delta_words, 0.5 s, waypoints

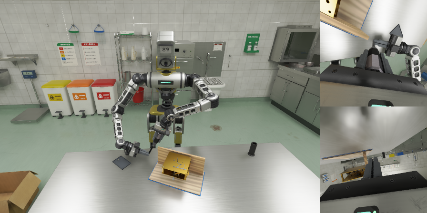R -95 842 937, 91 40 -7, 7 0 100, 2. L -27 709 930, -41 91 2, -91 -41 6, 33. Base. Camera 1650, 0 44 90, 100 0 0

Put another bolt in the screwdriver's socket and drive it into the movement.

R down 1 tipaway 0 open 10 L left 1 tipaway 0 close 10 B500500500
